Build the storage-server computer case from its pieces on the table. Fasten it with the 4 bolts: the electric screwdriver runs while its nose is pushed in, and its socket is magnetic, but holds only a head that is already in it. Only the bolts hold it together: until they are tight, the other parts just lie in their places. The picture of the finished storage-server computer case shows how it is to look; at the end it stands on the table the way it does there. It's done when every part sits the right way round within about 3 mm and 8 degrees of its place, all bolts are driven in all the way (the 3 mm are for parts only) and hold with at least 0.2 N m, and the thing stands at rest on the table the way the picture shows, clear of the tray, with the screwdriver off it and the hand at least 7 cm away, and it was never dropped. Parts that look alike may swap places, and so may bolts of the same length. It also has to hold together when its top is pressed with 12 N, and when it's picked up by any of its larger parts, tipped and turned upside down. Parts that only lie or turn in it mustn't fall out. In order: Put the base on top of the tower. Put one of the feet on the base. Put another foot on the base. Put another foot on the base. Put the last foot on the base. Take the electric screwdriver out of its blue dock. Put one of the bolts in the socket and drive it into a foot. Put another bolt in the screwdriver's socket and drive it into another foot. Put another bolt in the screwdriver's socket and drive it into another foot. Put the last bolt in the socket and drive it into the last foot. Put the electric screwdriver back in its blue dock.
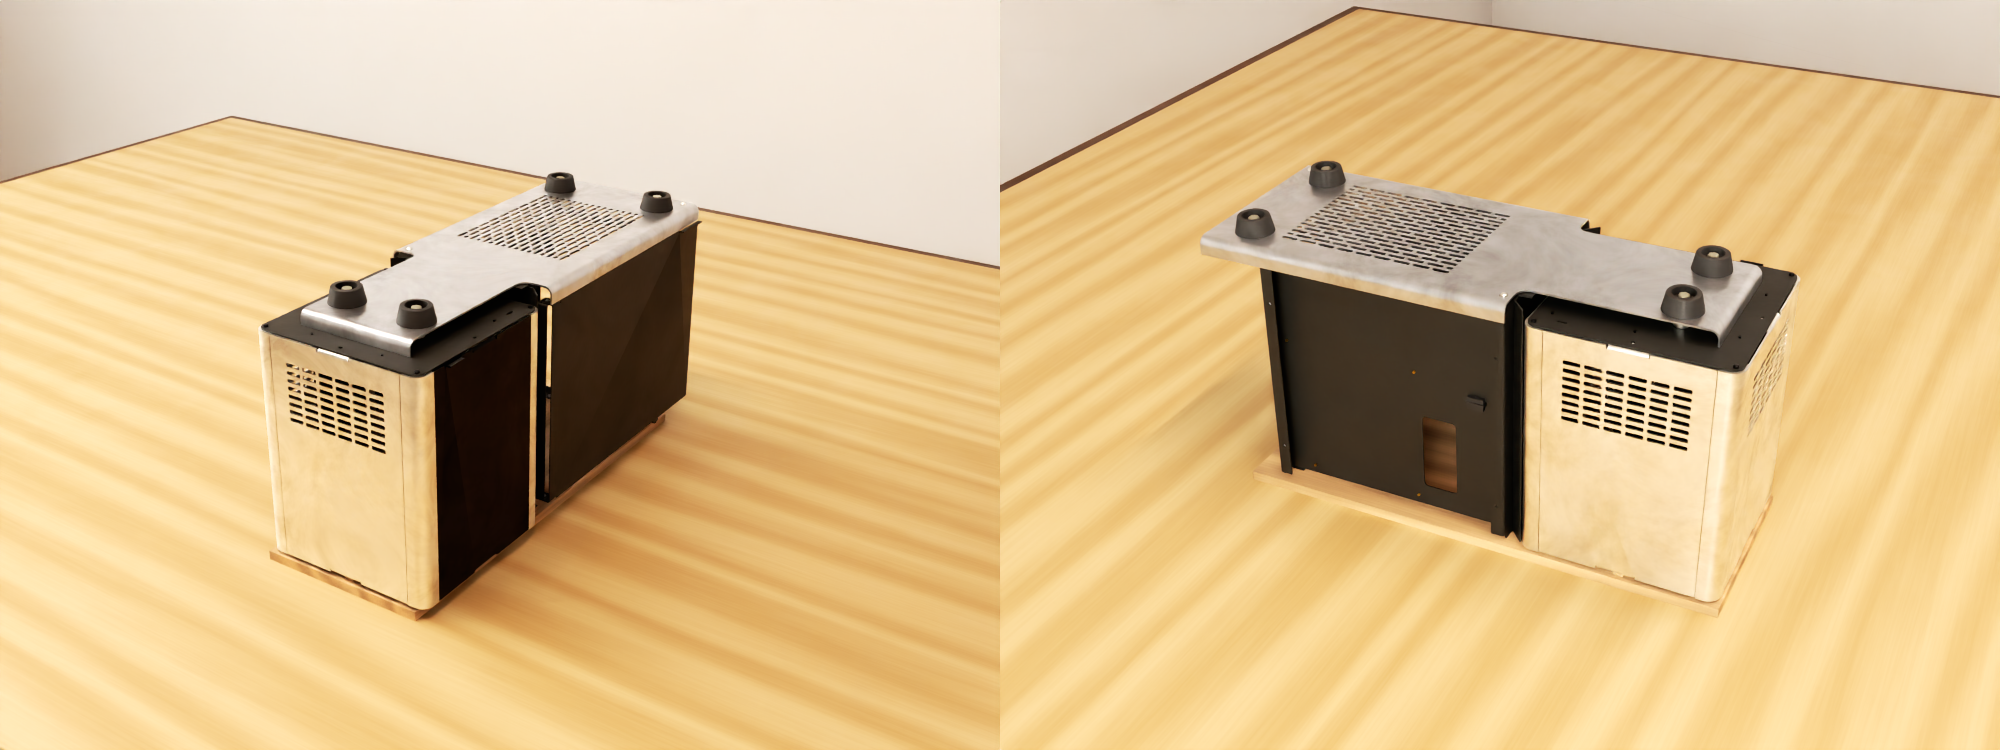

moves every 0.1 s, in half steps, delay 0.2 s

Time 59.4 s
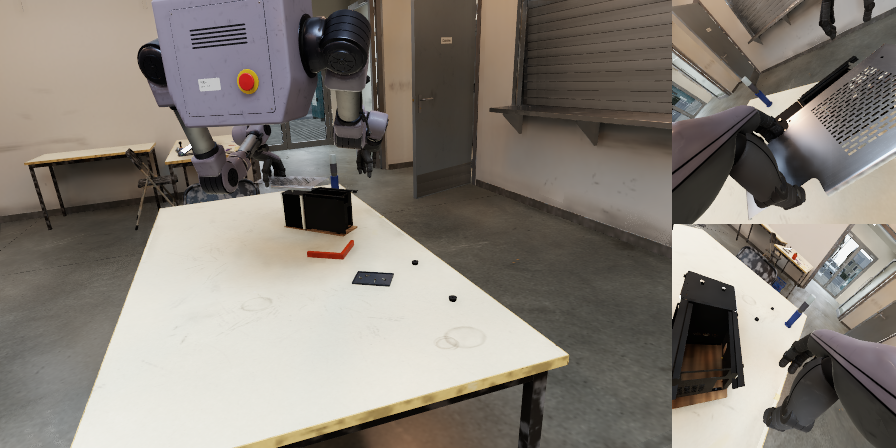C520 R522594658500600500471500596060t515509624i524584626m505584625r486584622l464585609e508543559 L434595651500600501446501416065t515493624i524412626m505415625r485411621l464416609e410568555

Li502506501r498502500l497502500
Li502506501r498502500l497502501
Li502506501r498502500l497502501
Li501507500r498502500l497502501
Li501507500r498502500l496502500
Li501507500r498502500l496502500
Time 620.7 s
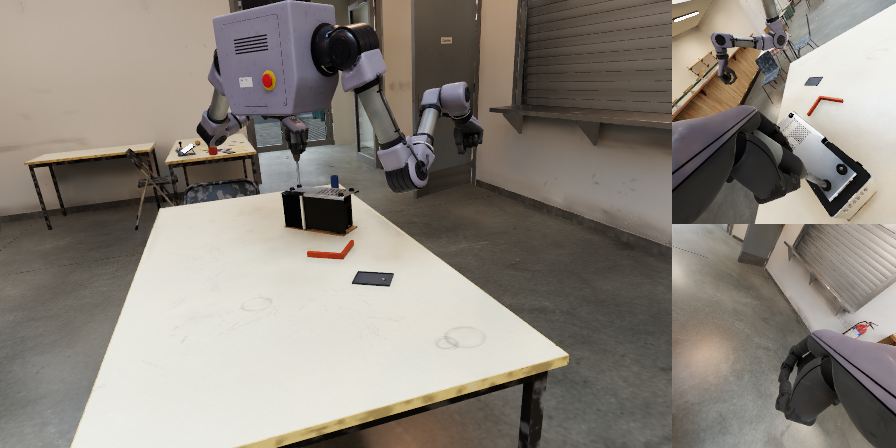C520 R600573601500600501562499579000t515541608i521550609m505544569r488541561l473538556e543569529 L455573685503600499429502570025t515479624i522439625m505440625r488457556l472460550e383544650

Lt504459484
hold
hold
hold
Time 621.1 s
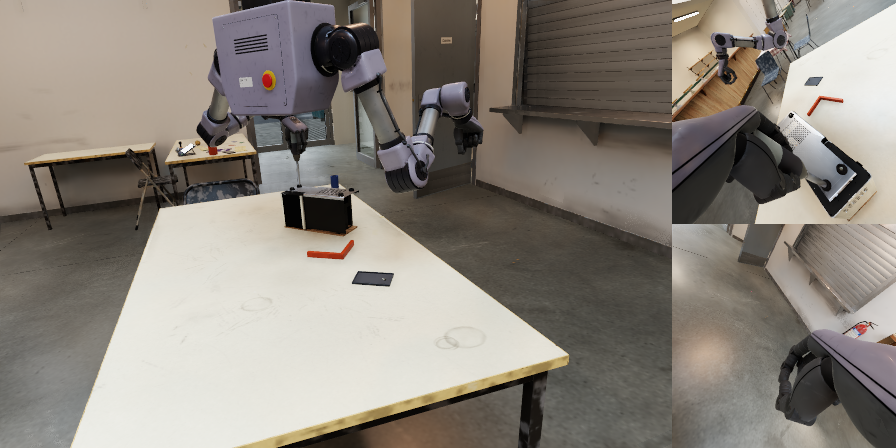C520 R600573601500600501562499579000t515541608i521550609m505544569r488541561l473538556e543569529 L455573685503600499429502570025t515479624i522439625m505440625r488457556l472460551e383544650

hold
hold
L500504500
L500506500
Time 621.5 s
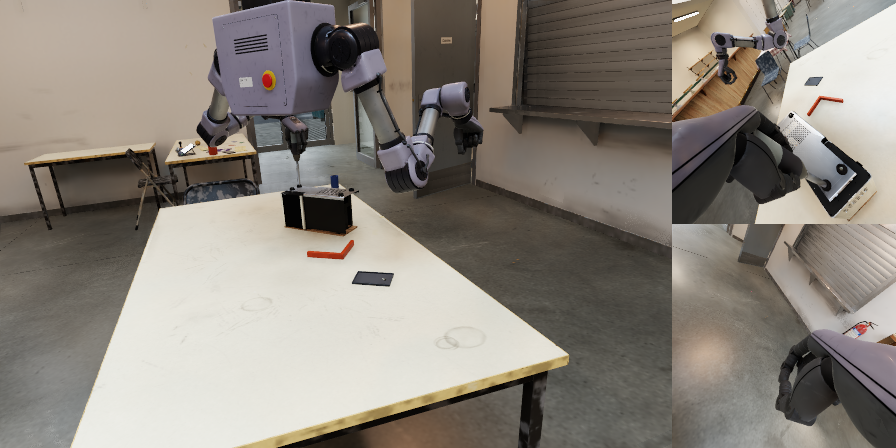C520 R600573601500600501562499579000t515541608i521550609m505544569r488541561l473538556e543569529 L455573685503600499429502570025t515479624i522439625m505440625r488457556l472460551e383544650

hold
L500506500
hold
L500506500
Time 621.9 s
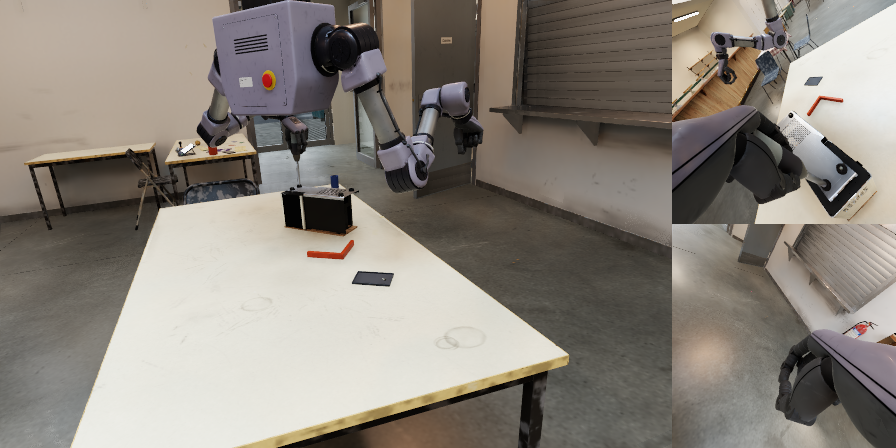C520 R600573601500600501562499579000t515541608i521550609m505544569r488541561l473538556e543569529 L455574685503600499429502570025t515479624i522439625m505440625r488457556l472460550e383545650

hold
L501506497
L501506497
hold
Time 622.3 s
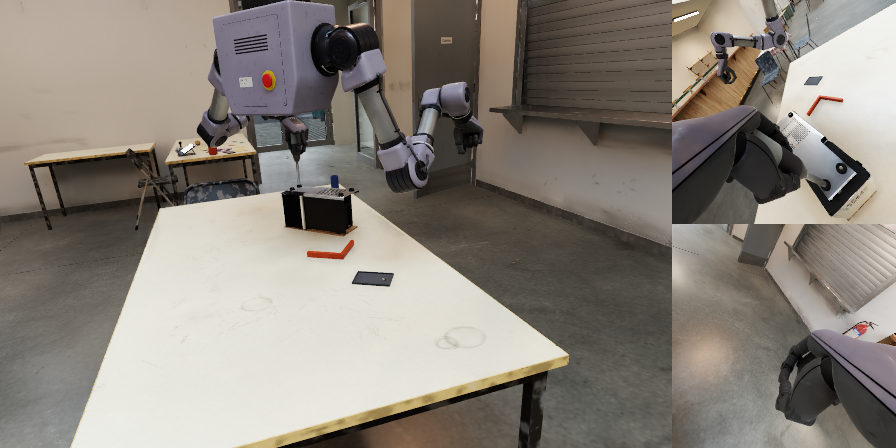C520 R600573601500600501562499579000t515541608i521550609m505544569r488541561l473538556e543569529 L455574685503600499429502570025t515479624i522439625m505440625r488457556l472460550e383545650

L500508500
hold
hold
hold
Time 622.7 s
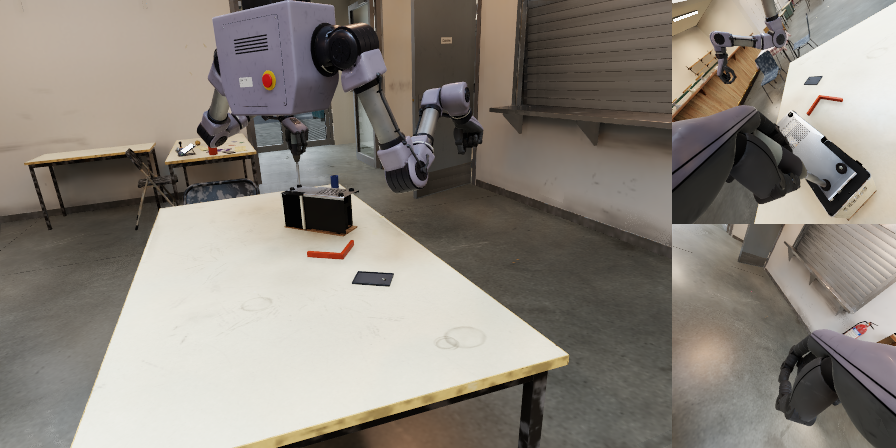C520 R600573601500600501562499579000t515541608i521550609m505544569r488541561l473538556e543569529 L455574685502600499429502570025t515479624i522439625m505440625r488457556l472460551e384545649

hold
hold
hold
hold
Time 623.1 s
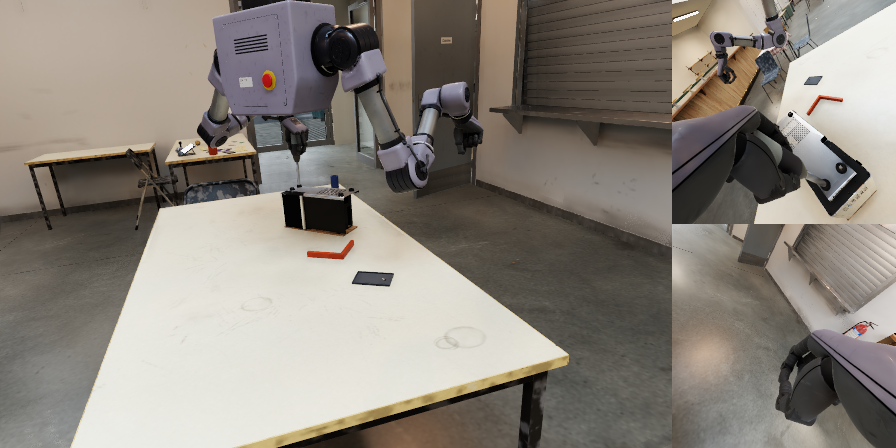C520 R600573601500600501562499579000t515541608i521550609m505544569r488541561l473538556e543569529 L455574685502600499429502570025t515479624i522439625m505440625r488457556l472460551e384545649

hold
hold
hold
hold
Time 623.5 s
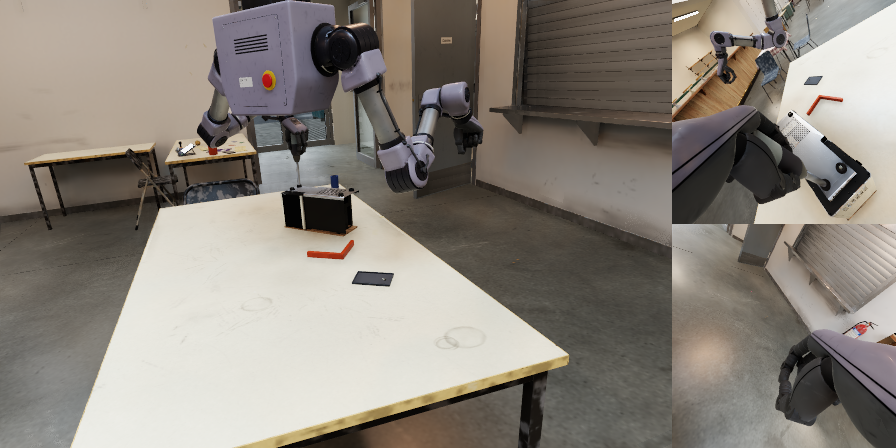C520 R600573601500600501562499579000t515541608i521550609m505544569r488541561l473538556e543569529 L455574685502600499429502570025t515479624i522439625m505440625r488457556l472460551e384545649

hold
hold
hold
hold
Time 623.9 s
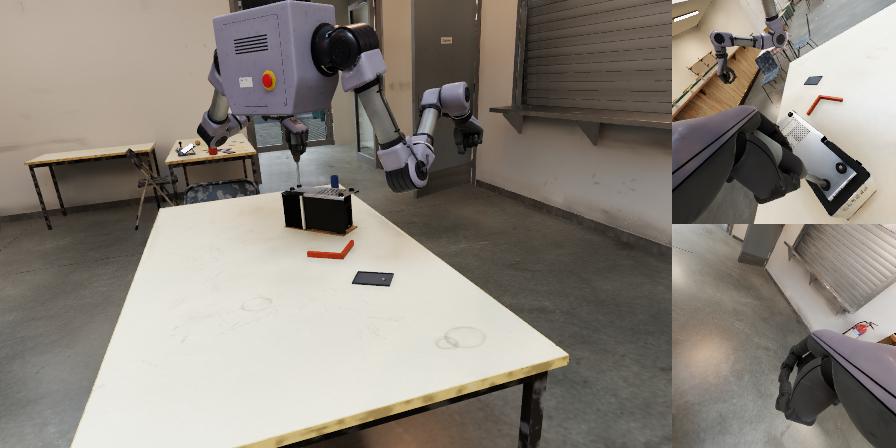C520 R600573601500600501562499579000t515541608i521550609m505544569r488541561l473538556e543569529 L455574685502600499429502570025t515479624i522439625m505440625r488457556l472460551e384545649

hold
hold
hold
hold
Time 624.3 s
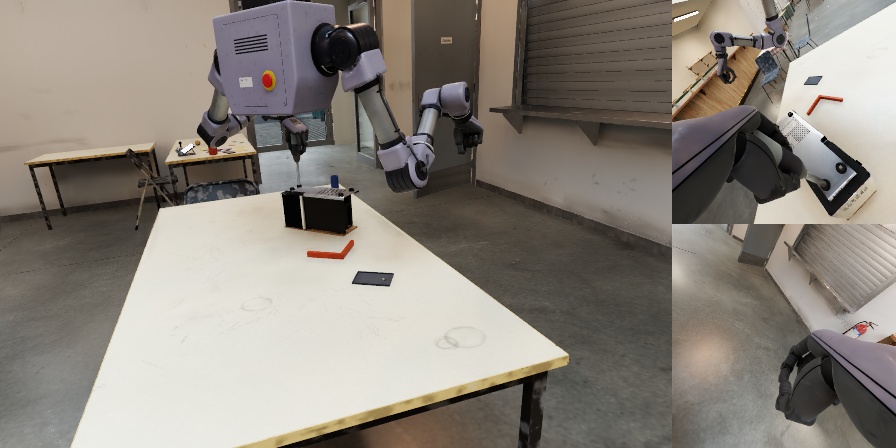C520 R600573601500600501562499579000t515541608i521550609m505544569r488541561l473538556e543569529 L455574685502600499429502570025t515479624i522439625m505440625r488457556l472460551e384545649

hold
hold
hold
hold
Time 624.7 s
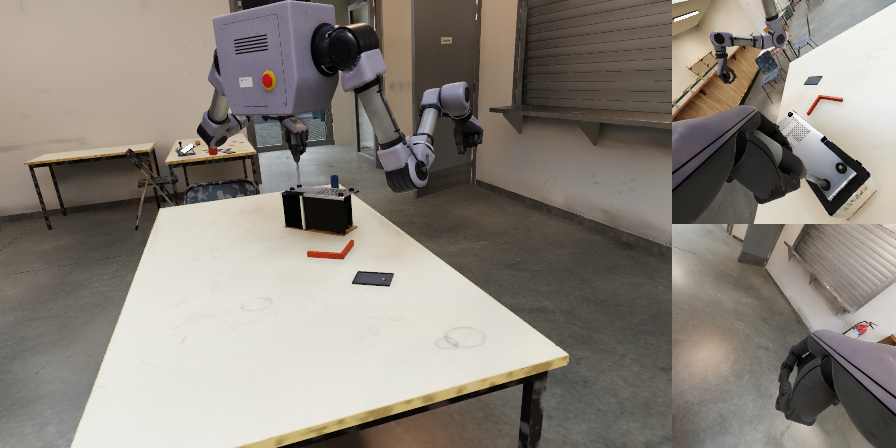C520 R600573601500600501562499579000t515541608i521550609m505544569r488541561l473538556e543569529 L455575685502600499429502570025t515479624i522439625m505440625r488457556l472460551e384545649

hold
L501506497
L501508497
hold
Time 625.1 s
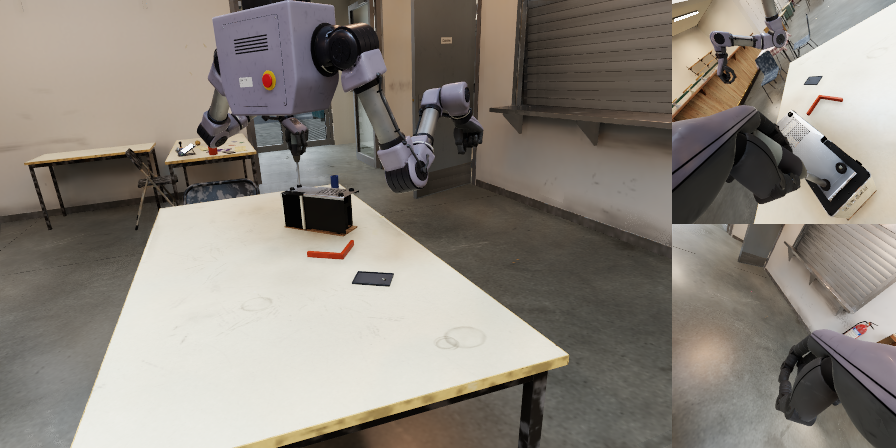C520 R600573601500600501562499579000t515541608i521550609m505544569r488541561l473538556e543569529 L455575685502600499429502570025t515479624i522439625m505440625r488457556l472460551e384545649

hold
hold
L500508500
hold
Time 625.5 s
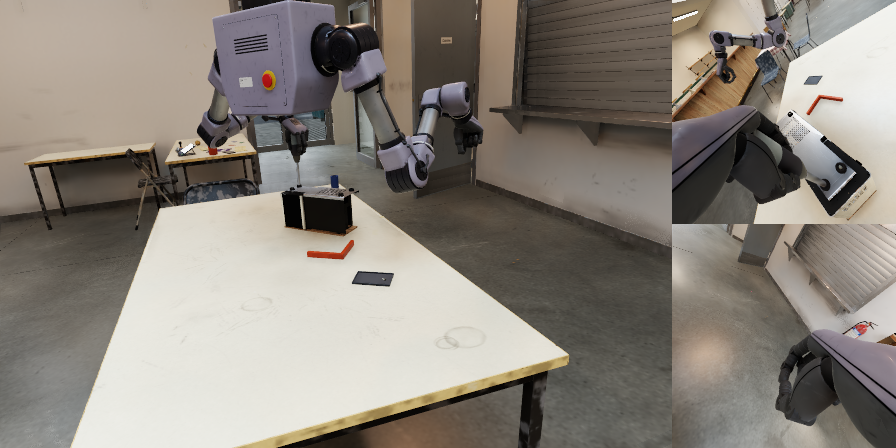C520 R600573601500600501562499579000t515541608i521550609m505544569r488541561l473538556e543569529 L455575685502600499429502570025t515479624i522439625m505440625r488457556l472460551e384545649

hold
hold
hold
hold
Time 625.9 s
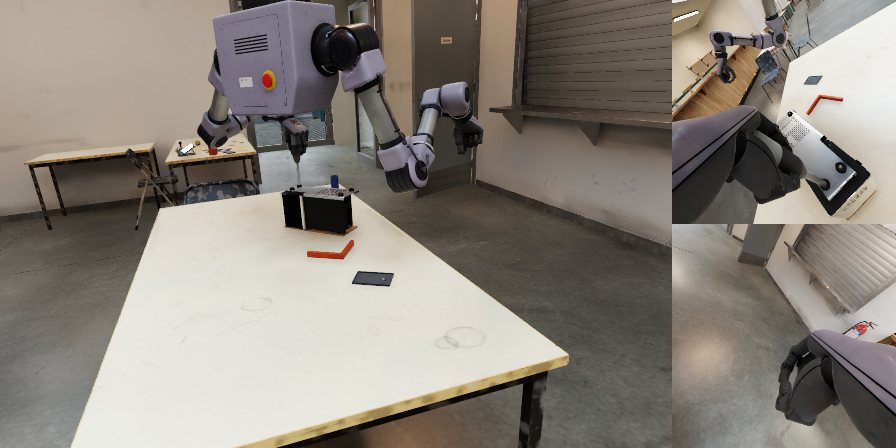C520 R600573601500600501562499579000t515541608i521550609m505544569r488541561l473538556e543569529 L455575685502600499429502570025t515479624i522439625m505440625r488457556l472460551e384546649

hold
L501506497
hold
L501508497
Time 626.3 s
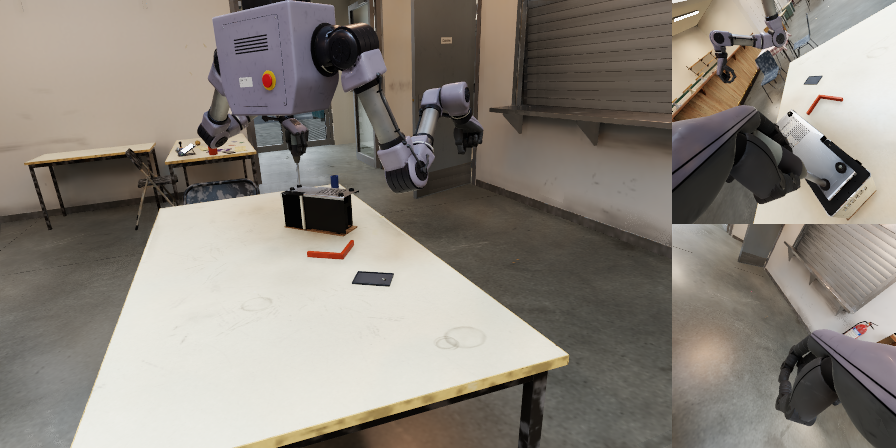C520 R600573601500600501562499579000t515541608i521550609m505544569r488541561l473538556e543569529 L455575685502600499429502570025t515479624i522439625m505440625r488457556l472460551e384546649

hold
L499508498
L499510498
L499512498
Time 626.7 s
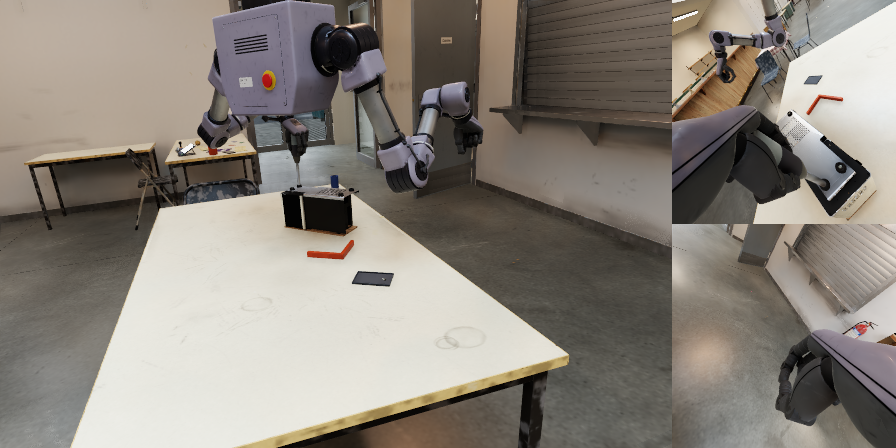C520 R600573601500600501562499579000t515541608i521550609m505544569r488541561l473538556e543569529 L455575685502600499429502570025t515479624i522439625m505440625r488457556l472460550e384546649

hold
L501512497
hold
hold
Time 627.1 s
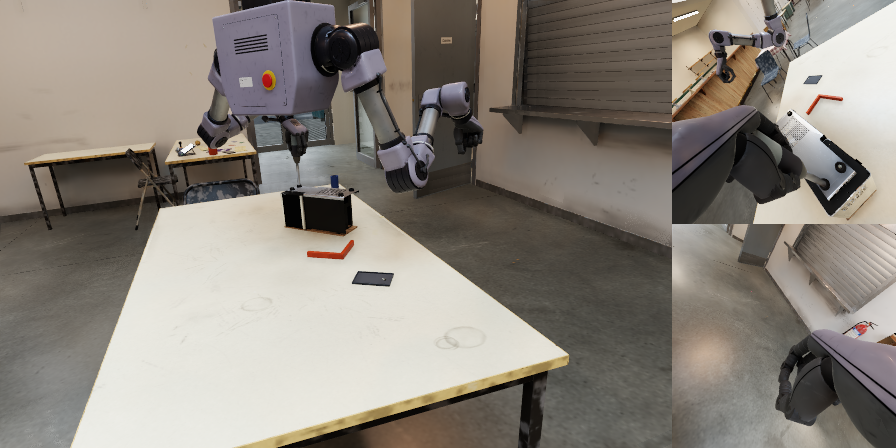C520 R600573601500600501562499579000t515541608i521550609m505544569r488541561l473538556e543569529 L455576685503600499429502570025t515479624i522439625m505440625r488457556l472460551e384546649

L499512498
hold
L499512498
hold
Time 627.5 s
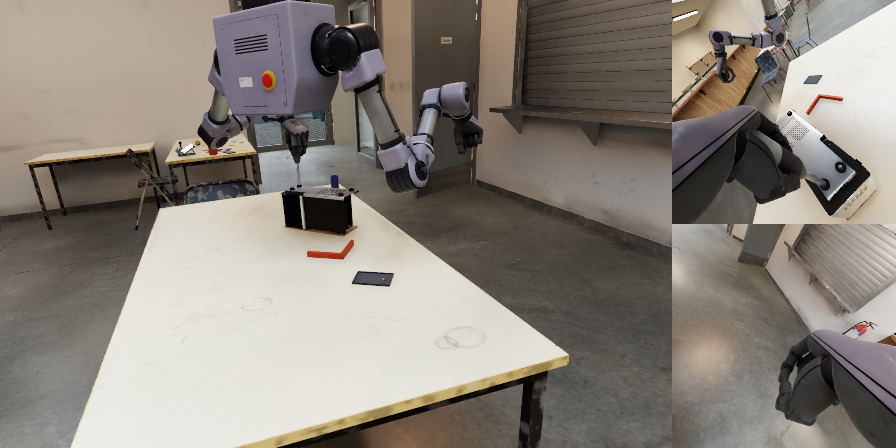C520 R600573601500600501562499579000t515541608i521550609m505544569r488541561l473538556e543569529 L455576685502600499429502570025t515479624i522439625m505440625r488457556l472460550e384546649

L498514497
Lt499459484
hold
hold
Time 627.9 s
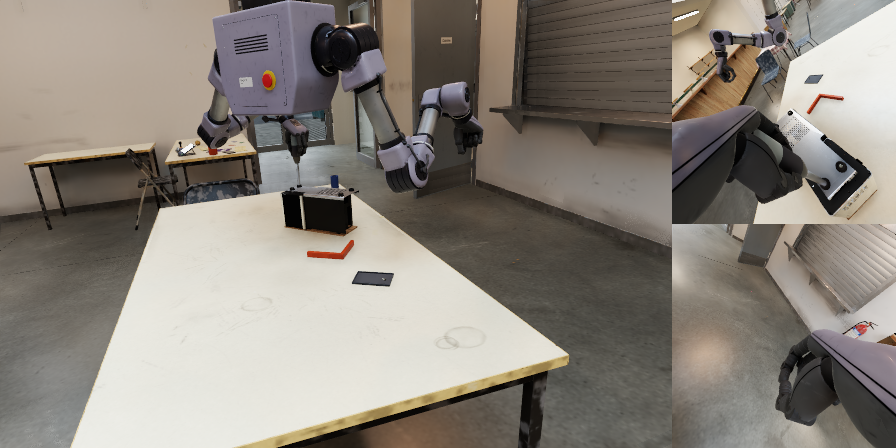C520 R600573601500600501562499579000t515541608i521550609m505544569r488541561l473538556e543569529 L455576685503600500428502570024t518479624i522438625m505441624r488457556l472460551e384546649

Lm500518490
L501512497
hold
hold
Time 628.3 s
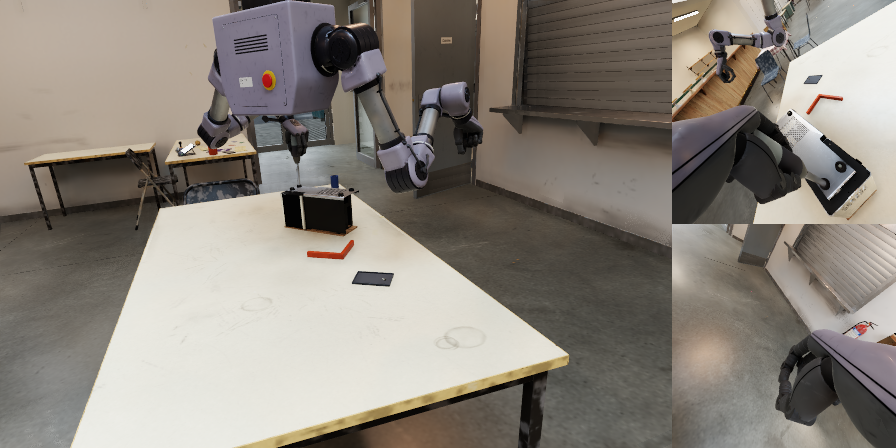C520 R600573601500600501562499579000t515541608i521550609m505544569r488541561l473538556e543569529 L455576685503600499429502570025t516479624i522439625m505441625r488457556l472460551e384546649

hold
hold
hold
hold
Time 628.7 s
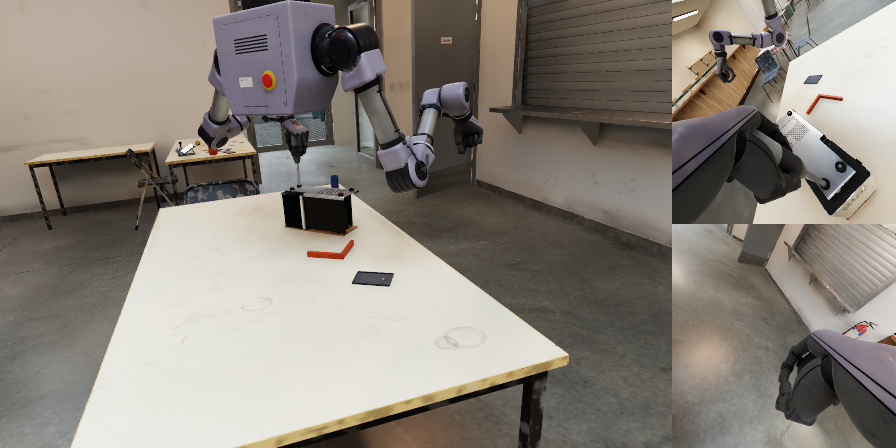C520 R600573601500600501562499579000t515541608i521550609m505544569r488541561l473538556e543569529 L455576685502600499428502570025t516479624i522439625m505441625r488457556l472460550e384546649

Lt502459484
hold
hold
hold
